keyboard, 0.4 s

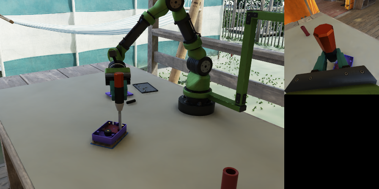R -80 378 988, 11 49 -87, -99 0 -12, 33. Camera 548, 0 35 94, 100 -1 0

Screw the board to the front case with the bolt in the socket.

> d2 r1 w2 x33
